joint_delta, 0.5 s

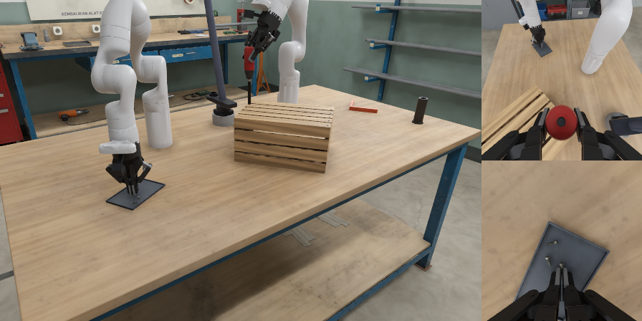R joints -33 36 4 120 -6 24 8, 367 -545 29, 0 1 -100, -57 -82 -1, 2. L joints -4 2 -48 111 -35 50 -109, 260 -49 339, -5 -58 -81, -100 9 0, 37. Camera 1245 -787 534, -73 52 -44, 58 82 0

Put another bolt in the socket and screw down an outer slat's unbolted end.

R499468499487504549505498 L494483508473501541490490
